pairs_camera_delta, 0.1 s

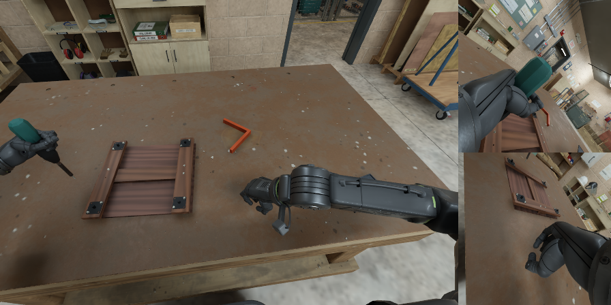R 67 143 545, 1 66 75, -76 -48 43, 4, tips 15 27 90, 15 51 91, 6 36 62, -8 34 56, -18 32 50. L -433 -38 518, 99 -10 7, 12 77 -62, 0, tips 12 -38 96, 18 -23 95, 6 -33 65, -8 -32 64, -19 -31 62. Base. Camera 586, 0 -65 -76

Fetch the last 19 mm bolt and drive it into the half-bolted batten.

R: position x=+0 y=+0 z=+0 rotation rx=+0.1 ry=-0.1 rz=+0.0 grip=+1 thumb thumb_x=+0 thumb_y=+0 thumb_z=+0 middle middle_x=+0 middle_y=+0 middle_z=+0 ring ring_x=+0 ring_y=+0 ring_z=+0 little little_x=+0 little_y=+0 little_z=+0 | L: position x=+3 y=-1 z=+0 rotation rx=+0.0 ry=-0.3 rz=+0.3 thumb thumb_x=+12 thumb_y=-19 thumb_z=-8 index index_x=+4 index_y=+18 index_z=-17 middle middle_x=+0 middle_y=-1 middle_z=-6 ring ring_x=+0 ring_y=-2 ring_z=-9 little little_x=+1 little_y=-2 little_z=-12 | base forward=+0 left=+0 turn_left=+0.0
